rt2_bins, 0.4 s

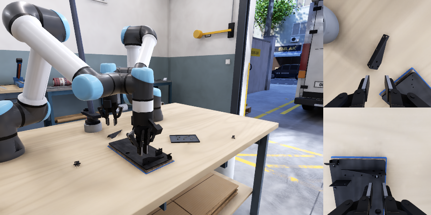R 538 -24 75, -2 -1 -100, -1 -100 1, 17. L 192 26 96, 0 0 -100, 71 71 0, 30. Camera 1067 -408 379, -72 66 -22, 67 74 0

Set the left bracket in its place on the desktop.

0 128 128 130 128 128 128 204 128 128 128 128 128 128 165
